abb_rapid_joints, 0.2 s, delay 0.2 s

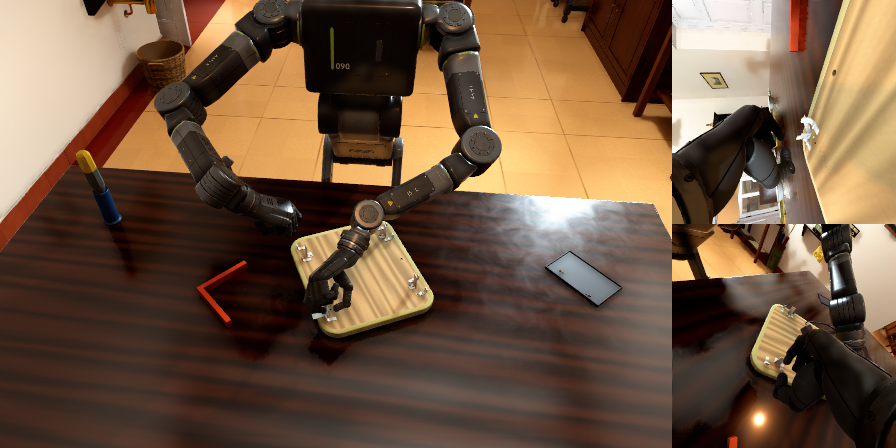R joints 65 38 -70 77 111 -81 -76, 452 -150 107, -10 4 -99, -33 94 7, 6, tips 17 32 106, 18 62 108, 6 43 74, -10 40 65, -22 39 59. L joints 59 15 -82 71 1 -33 13, 643 -10 62, 74 21 -64, -38 92 -13, 6, tips 17 -32 106, 18 -62 108, 6 -43 74, -10 -40 66, -21 -39 60. Torso joints 307. Base. Camera 1299 78 943, -73 -8 -68, -11 99 -1
T_ROB_R: MoveAbsJ [64.9,38.4,-69.8,77.3,110.5,-81.4,-76.1], vmax, fine, tool0;
T_ROB_R: g_MoveTo 5.6;
T_ROB_R: Set_thumb [17.5,32.1,106.5];
T_ROB_R: Set_index [18.0,62.0,107.6];
T_ROB_R: Set_middle [6.4,43.3,74.1];
T_ROB_R: Set_ring [-9.6,40.2,65.5];
T_ROB_R: Set_little [-21.7,38.9,59.4];
T_ROB_L: MoveAbsJ [58.9,14.8,-82.1,70.8,0.7,-33.2,12.9], vmax, fine, tool0;
T_ROB_L: g_MoveTo 5.5;
T_ROB_L: Set_thumb [17.4,-32.3,106.3];
T_ROB_L: Set_index [18.0,-62.1,107.9];
T_ROB_L: Set_middle [6.5,-43.4,74.0];
T_ROB_L: Set_ring [-9.7,-40.3,65.7];
T_ROB_L: Set_little [-21.3,-39.1,59.6];
Set_torso [307.1];
Set_base [0.0,0.0,0.0];

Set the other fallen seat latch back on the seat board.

T_ROB_R: MoveAbsJ [64.9,38.3,-69.8,77.2,110.5,-81.4,-76.2], vmax, fine, tool0;
T_ROB_R: g_MoveTo 5.5;
T_ROB_R: Set_thumb [17.5,32.2,106.5];
T_ROB_R: Set_index [18.0,61.9,107.5];
T_ROB_R: Set_middle [6.3,43.4,74.3];
T_ROB_R: Set_ring [-9.6,40.3,65.1];
T_ROB_R: Set_little [-21.2,39.0,58.8];
T_ROB_L: MoveAbsJ [55.4,14.8,-81.7,74.5,-5.7,-37.0,16.8], vmax, fine, tool0;
T_ROB_L: g_MoveTo 5.9;
T_ROB_L: Set_thumb [17.5,-32.3,106.3];
T_ROB_L: Set_index [18.0,-61.9,107.8];
T_ROB_L: Set_middle [6.5,-43.5,74.2];
T_ROB_L: Set_ring [-9.8,-40.3,65.7];
T_ROB_L: Set_little [-21.1,-39.0,59.3];
Set_base [0.0,0.1,0.0];
